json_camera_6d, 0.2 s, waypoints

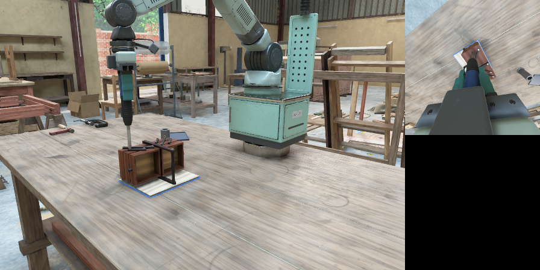R -223 -116 869, 1 97 25, -43 -22 87, 31. Camera 389, -1 -97 -26
{"arm": {"position": [-0.223, -0.116, 0.869], "rotation": [-0.901, 0.117, -0.417, -0.433, -0.225, 0.873], "gripper": 0.031}}

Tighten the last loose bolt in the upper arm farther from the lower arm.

{"arm": {"position": [-0.223, -0.115, 0.870], "rotation": [-0.901, 0.118, -0.418, -0.434, -0.223, 0.873], "gripper": 0.000}}
